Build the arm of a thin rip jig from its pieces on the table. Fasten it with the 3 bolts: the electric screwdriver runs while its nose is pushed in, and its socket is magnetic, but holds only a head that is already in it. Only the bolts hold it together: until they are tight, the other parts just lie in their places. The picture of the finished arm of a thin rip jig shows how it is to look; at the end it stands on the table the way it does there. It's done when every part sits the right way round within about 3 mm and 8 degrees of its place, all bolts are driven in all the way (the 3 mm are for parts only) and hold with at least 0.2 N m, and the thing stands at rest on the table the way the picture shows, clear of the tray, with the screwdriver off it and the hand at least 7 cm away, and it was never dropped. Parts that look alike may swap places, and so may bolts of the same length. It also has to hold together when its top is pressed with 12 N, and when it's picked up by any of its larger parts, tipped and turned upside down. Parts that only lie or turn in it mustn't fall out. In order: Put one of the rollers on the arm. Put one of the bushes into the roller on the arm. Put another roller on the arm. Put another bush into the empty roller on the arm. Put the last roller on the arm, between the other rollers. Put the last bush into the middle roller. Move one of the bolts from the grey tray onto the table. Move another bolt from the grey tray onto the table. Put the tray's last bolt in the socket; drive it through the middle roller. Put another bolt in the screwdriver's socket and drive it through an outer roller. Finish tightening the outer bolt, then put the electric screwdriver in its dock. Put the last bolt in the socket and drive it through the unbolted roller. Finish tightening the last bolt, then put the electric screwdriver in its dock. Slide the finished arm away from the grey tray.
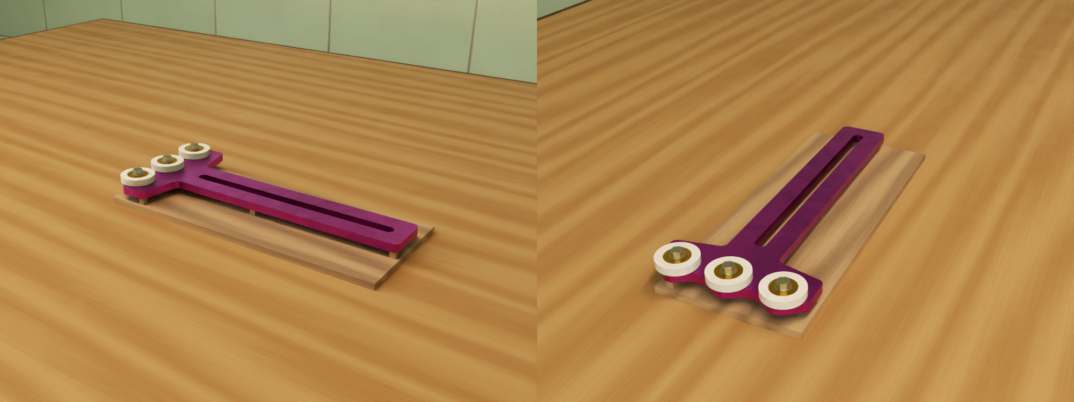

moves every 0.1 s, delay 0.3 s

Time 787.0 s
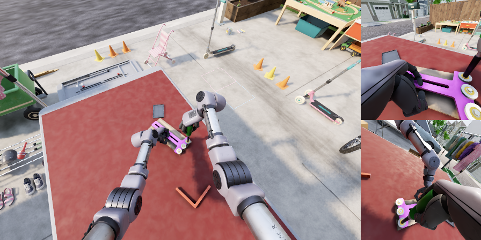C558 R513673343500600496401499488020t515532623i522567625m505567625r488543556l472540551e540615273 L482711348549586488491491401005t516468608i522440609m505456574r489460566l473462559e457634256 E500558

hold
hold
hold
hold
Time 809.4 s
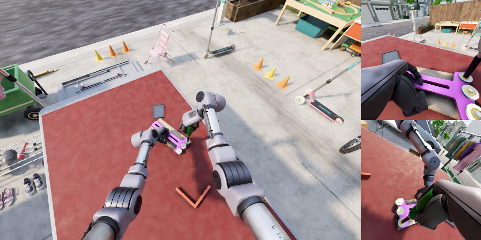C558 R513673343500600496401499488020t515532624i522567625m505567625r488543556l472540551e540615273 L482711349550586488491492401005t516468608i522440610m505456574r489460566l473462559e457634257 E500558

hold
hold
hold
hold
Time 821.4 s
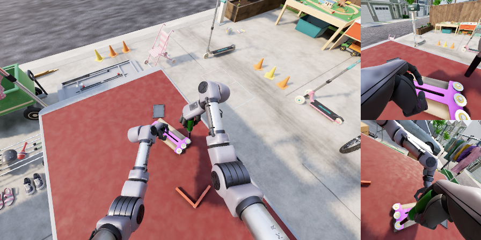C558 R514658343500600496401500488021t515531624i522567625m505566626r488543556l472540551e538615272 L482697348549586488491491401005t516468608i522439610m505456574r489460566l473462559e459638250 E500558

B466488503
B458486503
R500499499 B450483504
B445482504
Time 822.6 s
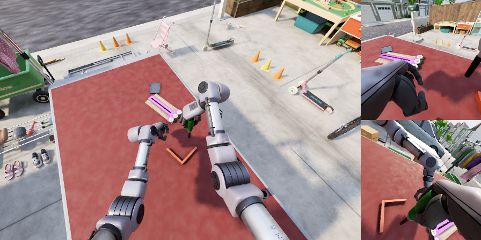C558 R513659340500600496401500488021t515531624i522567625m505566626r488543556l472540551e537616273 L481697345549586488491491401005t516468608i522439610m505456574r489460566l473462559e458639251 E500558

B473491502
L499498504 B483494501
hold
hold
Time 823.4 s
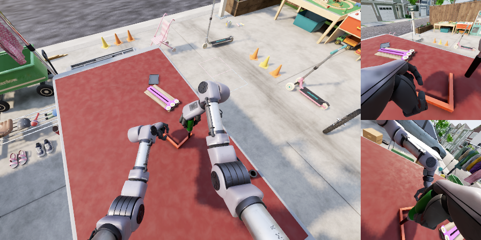C558 R512661341500600496401500488021t515531624i522567625m505566626r488543556l472540551e537619270 L480699346549586488491491401005t516468608i522439610m505456574r489460566l473462559e458641248 E500558

hold
hold
hold
hold
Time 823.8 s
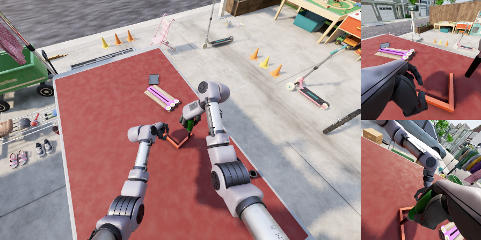C558 R513661341500600496401500488021t515531624i522567625m505566626r488543556l472540551e537619270 L481700346549586488491491401005t516468608i522439610m505456574r489460566l473462559e458641248 E500558

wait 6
R503499500 L498498499
R507498501500501501500 L495496498501500501500
R513497501500503501500 L490493496502501503500
R519496501500504502500 L486490494503502503500
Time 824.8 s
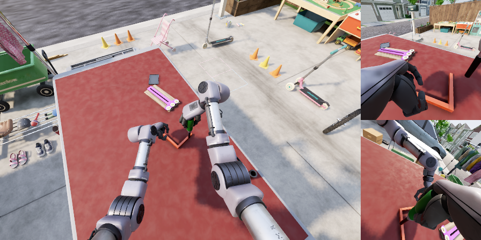C558 R513661341500600496401500488021t515531624i522567625m505566626r488543556l472540551e537619270 L481700346549586488491491401005t516468608i522439610m505456574r489460566l473462559e458641248 E500558

R526496500501505502500 L481487492504502504500
R531496499501506503500 L476483490504502505500
R538496498501507503500i499486496 L471479488505502506500
R543495497501508503500 L468476487506503507500
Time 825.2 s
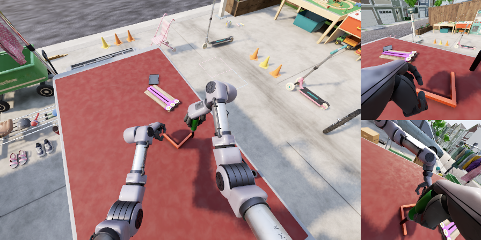C558 R519660341498600496400497492021t515531624i522567625m505566626r488543556l472540551e541621270 L475696344546588490489494401005t516468608i522439610m505456574r489460566l473462559e456644245 E500558

R547494495502508503500 L465475485506504508500
R548495493502508503500 L464474485507503508500
R546495490502507503500 L464474485507503508500
R547494488502506502500 L463473485507504508500
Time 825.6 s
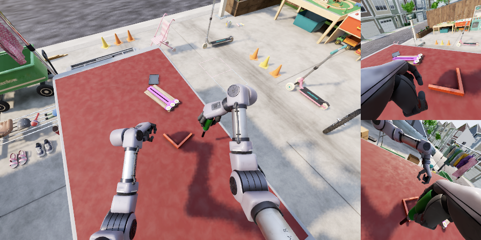C558 R536658340493600499400493504021t515531624i522567626m505566626r488543556l472540551e553627266 L462686338536593497486502401005t516468608i522439610m505456574r489460566l473462559e451648237 E500558

R545494486502505501500 L464474485506504508500
R543494484502505501500 L464474485506503508500
R542493481502504500500 L463474485507503508500
R540492477501502500500i499487496 L464475484506503508500
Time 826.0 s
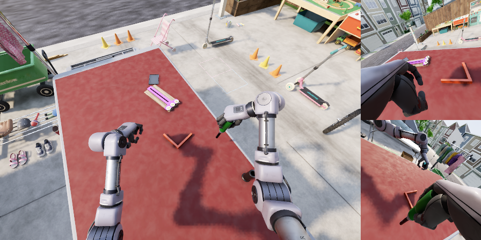C558 R557656335490599503401489513020t515531624i522567626m505566626r488543556l472540551e571632260 L445675332524597506480511403005t516468608i522439610m505456574r489460566l473462559e441652230 E500558

R537492474501501500500 L465475485506503508500
R535492471501500499500 L466475486507503508500
R529493467500498498500 L469479487506503507500
R524492465498497498500 L473482488505503505500
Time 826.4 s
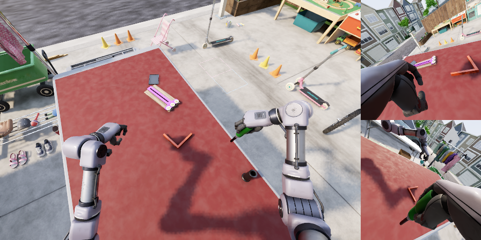C558 R575653326490599506402489518021t515531624i522567625m505566626r488543556l472540551e590634249 L429663325512598515474518405005t516468608i522439610m505456574r489460566l473462559e424652222 E500558

R521491462497495498500i499486496 L478484491504502504500
R516492461497494498500 L483488493503501504500
R512492463496494498500 L488492496502501503500
R507493467495494498500 L492496497
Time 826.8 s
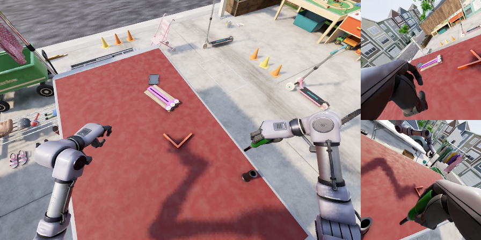C558 R587650311493600506401492515020t515531624i522567626m505566625r488543556l472540551e609630234 L415654320503597523468523408005t516468608i522439610m505456574r489460566l473462559e403645213 E500558

R503495474496495499500 L496498500501500501500
R501496479497496499500 L499499500
R501497486497497499500
R500497491
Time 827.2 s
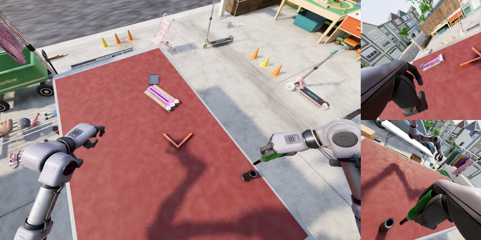C558 R591647295496600500400496506020t515531624i522567626m505566625r488543556l472540551e624620221 L410651318500597526466524409005t516468608i522439610m505456574r489460566l473462559e392639209 E500558

R500498496
hold
hold
hold
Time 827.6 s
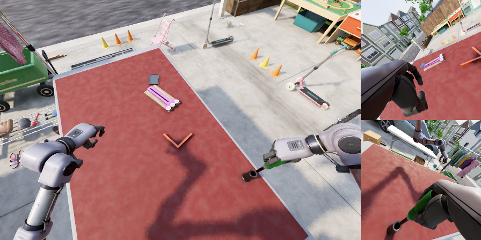C558 R591646289497600496400497502020t515531624i522567626m505566625r488543556l472540551e629614216 L410651318500597526466525409005t516468608i522439610m505456574r489460566l473462559e392639208 E500558

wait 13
R500501500
R500505500
R500510501
R500515501
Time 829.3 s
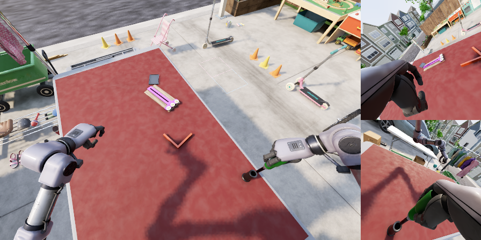C558 R591646289497600496400497503020t515531624i522567626m505566625r488543556l472540551e629614216 L410651318500597526466524409005t516468608i522439610m505456574r489460566l473462559e392639208 E500558

R500517501
R500517501
R500515501
R500513500
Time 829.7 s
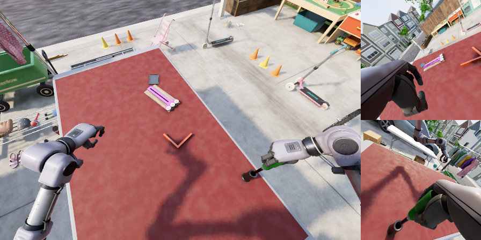C558 R591651290497600496400497503020t515531624i522567626m505566625r488543556l472540551e627617216 L410651318500597526466524409005t516468608i522439610m505456574r489460566l473462559e392639208 E500558

R500512500
R500513500
R500515500
R500517501
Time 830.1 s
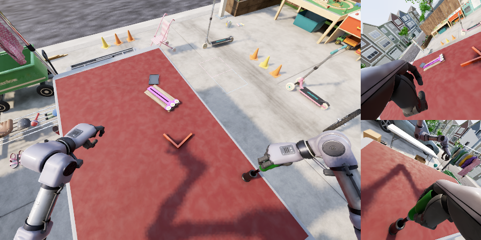C558 R591658290497600496400497503020t515531624i522567626m505566625r488543556l472540551e624622215 L410651318500597526466524409005t516468608i522439610m505456574r489460566l473462559e392639208 E500558

R500518501
R500520500
R500520500
R500517500
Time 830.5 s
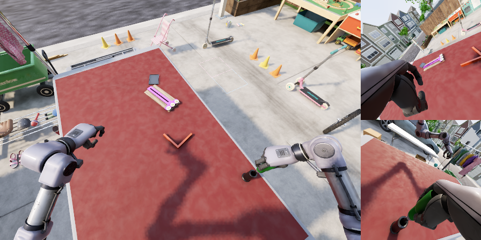C558 R591665290497600496400497503020t515531624i522567626m505566625r488543556l472540551e620627215 L410651318500597526466524409005t516468608i522439610m505456574r489460566l473462559e392639208 E500558

R500511500
R500506500
R500503500
hold
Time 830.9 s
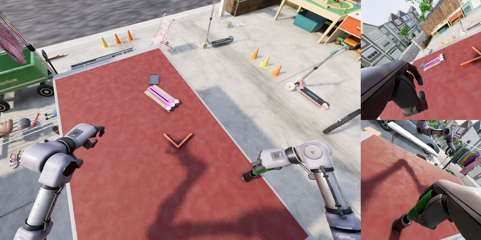C558 R591674290497600496400497503020t515531624i522567626m505566625r488543556l472540551e615632215 L410651318500597526466524409005t516468608i522439610m505456574r489460566l473462559e392639208 E500558

hold
hold
hold
hold
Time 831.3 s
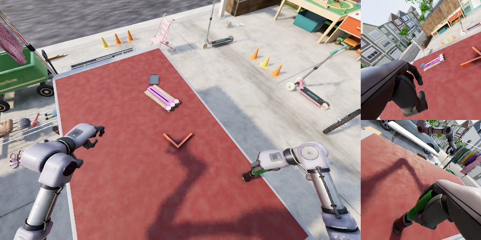C558 R591676290497600496400497503020t515531624i522567626m505566625r488543556l472540551e614633214 L410651318500597526466524409005t516468608i522439610m505456574r489460566l473462559e392639208 E500558

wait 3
R500500501
R500502501
R500504501
R501505500
R501505500
R500504500
R500504501
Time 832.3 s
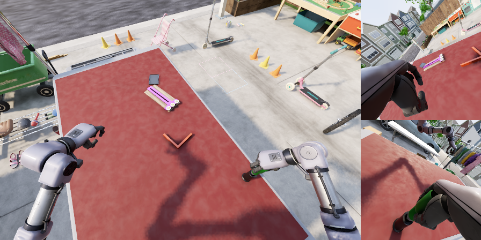C558 R591677290497600496400497503020t515531624i522567626m505566625r488543556l472540551e613634215 L410651318500597526466524409005t516468608i522439610m505456574r489460566l473462559e392639208 E500558

R500504501
R500504500
R500499500t503527489i499486496
hold
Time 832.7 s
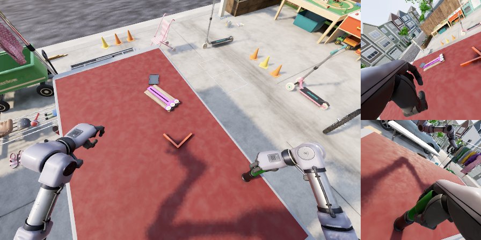C558 R591680290497600496400497503020t515531624i522567626m505566625r488543556l472540551e612635215 L410651318500597526466524409005t516468608i522439610m505456574r489460566l473462559e392639208 E500558

hold
hold
Rt502527489
hold
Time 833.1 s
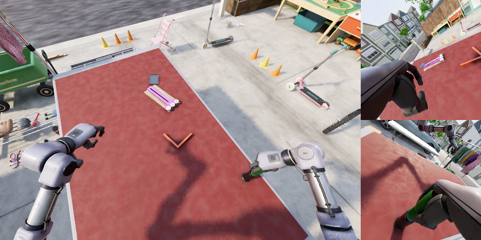C558 R592680290497600496400497503020t516531624i522567626m505566625r488543556l472540551e612635215 L410651318500597526466524409005t516468608i522439610m505456574r489460566l473462559e392639208 E500558

hold
Rt503528489
Rm500486494
Rt503529488i499485495m500485494
R499500501t503530487i499484495m500484493
hold
Rt503531487
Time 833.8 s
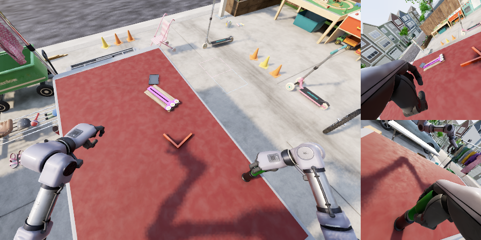C558 R592680290497600496400497503020t515532624i522567626m505566625r488543556l472540551e612635215 L410651318500597526466524409005t516468608i522439610m505456574r489460566l473462559e392639208 E500558

R499501500
R499501500500500500500
R500500500
R499499500
hold
R499498501
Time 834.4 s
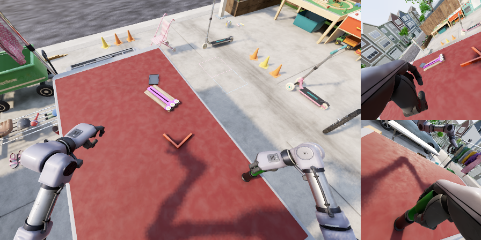C558 R591680290497600496400497503020t515532624i522567625m505566625r488543556l472540551e612635215 L410651318500597526466524409005t516468608i522439610m505456574r489460566l473462559e392639208 E500558

R499497502
R499499502t504531487
hold
R499501501i499484495
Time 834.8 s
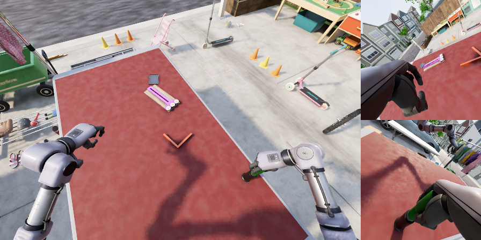C558 R591680290497600496400498503020t515532624i522567625m505566626r488543556l472540551e612635215 L410651318500597526466524409005t516468608i522439610m505456574r489460566l473462559e392639208 E500558

R500501500
R500501500
R499502500
R499502500
R500502500
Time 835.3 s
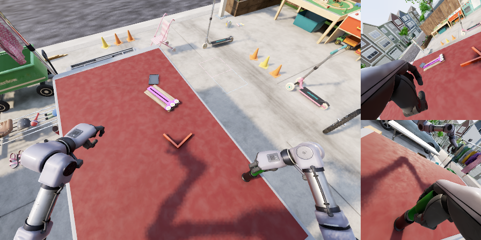C558 R591680290497600496400498503020t515532624i522567625m505566625r488543556l472540551e611635215 L410651318500597526466524409005t516468608i522439610m505456574r489460566l473462559e392639208 E500558

hold
R500501500
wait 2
R500500500
R501499501
hold
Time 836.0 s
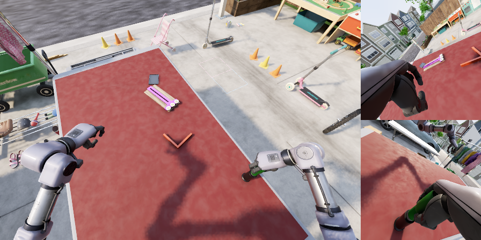C558 R591680290497600496400497503020t515532624i522567625m505566625r488543556l472540551e612635215 L410651318500597526466524409005t516468608i522439610m505456574r489460566l473462559e392639208 E500558

R501498500
Rt504531487
hold
R501500501
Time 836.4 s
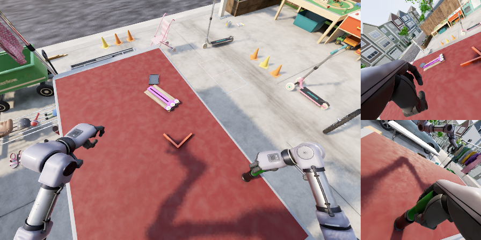C558 R592680290497600496400497503020t515532624i522567625m505566626r488543556l472540551e612635215 L410651318500597526466524409005t516468608i522439610m505456574r489460566l473462559e392639208 E500558

R501501501
hold
R501501500
hold
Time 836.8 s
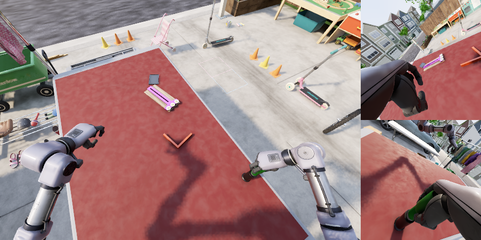C558 R592680290497600496400497503020t515532624i522567625m505566626r488543556l472540551e612635215 L410651318500597526466524409005t516468608i522439610m505456574r489460566l473462559e392639208 E500558

R500499499
R501499499
hold
R500500500
R500501500
Rt505531486
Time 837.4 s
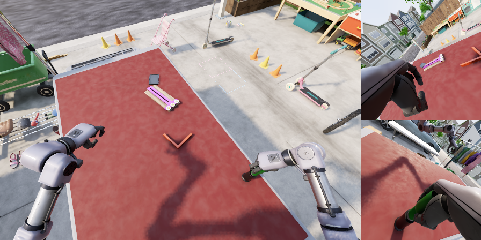C558 R592680290497600496400497503020t515532624i522567625m505566626r488543556l472540551e612635215 L410651318500597526466524409005t516468608i522439610m505456574r489460566l473462559e392639208 E500558

R500501499
R499500499
R498499499
hold
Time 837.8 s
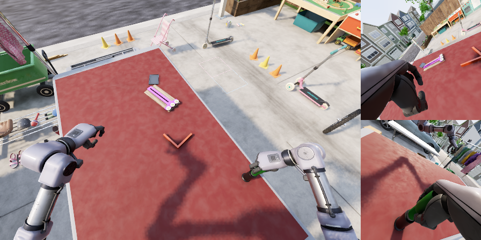C558 R592680290497600496400497503020t515532624i522567625m505566625r488543556l472540551e612635215 L410651318500597526466524409005t516468608i522439610m505456574r489460566l473462559e392639208 E500558

R498498500
R498498501
R498500501
hold
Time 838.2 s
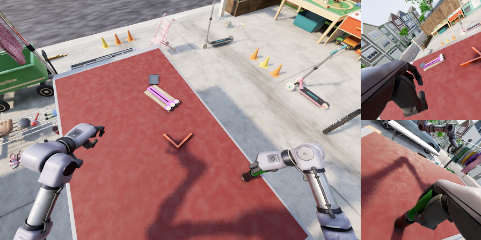C558 R591680290497600496400497503020t515532624i522567625m505566626r488543556l472540551e612635214 L410651318500597526466524409005t516468608i522439610m505456574r489460566l473462559e392639208 E500558

R499501500
hold
R499502500
hold
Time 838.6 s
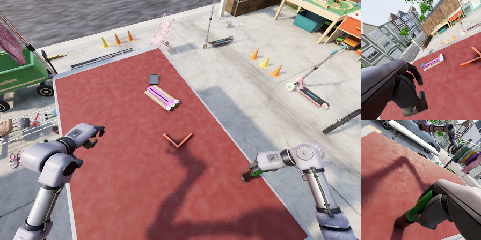C558 R591680290498600496400498503020t515532624i522567625m505566625r488543556l472540551e612635215 L410651318500597526466525409005t516468608i522439610m505456574r489460566l473462559e392639208 E500558

hold
R498500500
R498499502
R497499502
R498498502
R499498502
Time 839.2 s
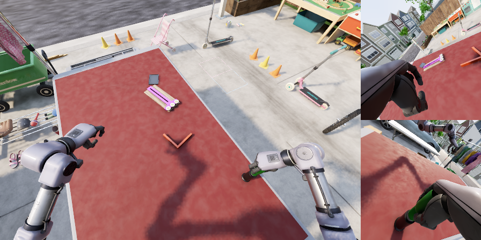C558 R591680290498600496400498503020t516532624i522567625m505566625r488543556l472540551e612635215 L411651318500597526466524409005t516468608i522439610m505456574r489460566l473462559e392639208 E500558

R499499501
R499500501t503531487
R499501501
R499502501
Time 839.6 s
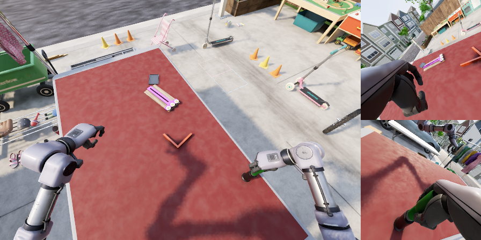C558 R591680290498600496400498503020t516532624i522567626m505566625r488543556l472540551e611635215 L410651318500597526466524409005t516468608i522439610m505456574r489460566l473462559e392639208 E500558

hold
R499500501
R500499502
hold
R500500501
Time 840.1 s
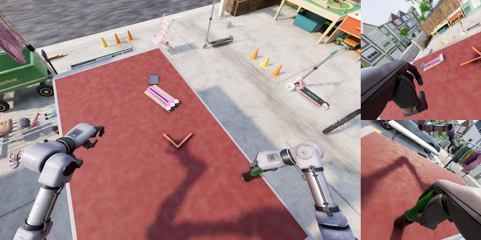C558 R591680290498600496400498503020t516532624i522567625m505566625r488543556l472540551e611636215 L411651318500597526466524409005t516468608i522439610m505456574r489460566l473462559e392639208 E500558

R500501501
hold
R500502501
R500501501
R501500501
hold
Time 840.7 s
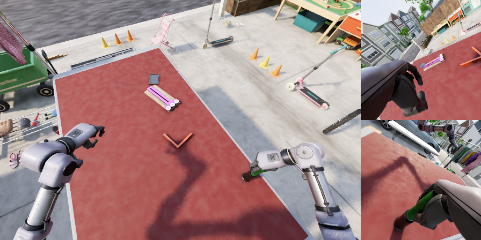C558 R591680290497600496400497502020t516532624i522567625m505566625r488543556l472540551e611635215 L410651318500597526466524409005t516468608i522439610m505456574r489460566l473462559e392639208 E500558

R501500500t502530487
hold
hold
hold
R502499500
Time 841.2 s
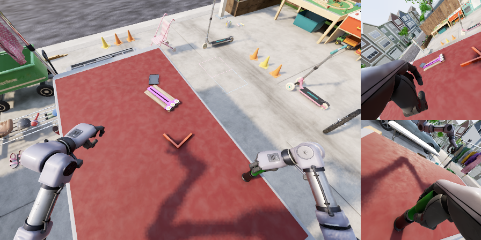C558 R592680290497600496400497503020t516532624i522567626m505566625r488543556l472540551e612635215 L410651318500597526466524409005t516468608i522439610m505456574r489460566l473462559e392639208 E500558

R503499500
hold
R502498499
hold
R501499500
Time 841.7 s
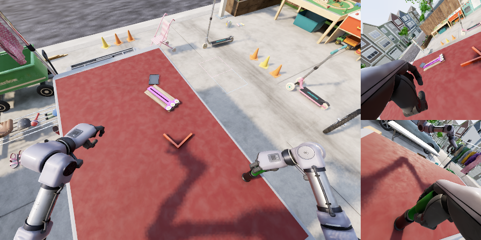C558 R592680290497600496400497503020t515532624i522567626m505566626r488543556l472540551e612635215 L410651318500597526466524409005t516468608i522439610m505456574r489460566l473462559e392639208 E500558

R500500500t504530487
R501501500
R501501500
R501501500
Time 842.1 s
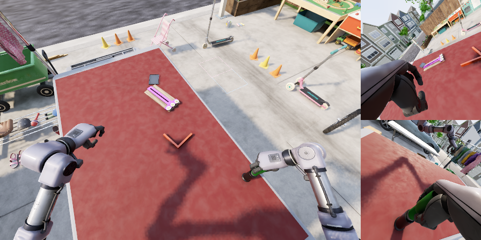C558 R592680290497600496400497503020t514532624i522567625m505567626r488543556l472540551e613634215 L410651318500597526466524409005t516468608i522439610m505456574r489460566l473462559e392639208 E500558

hold
R501501499
R500501499
hold
R501500499
R501499499
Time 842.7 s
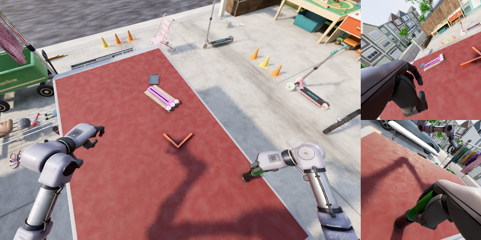C558 R592680290497600496400497503020t515532624i522567625m505567625r488543556l472540551e612635215 L410651318500597526466524409005t516468608i522439610m505456574r489460566l473462559e392639208 E500558

R501498498
hold
R500498499t505530487
R500498500
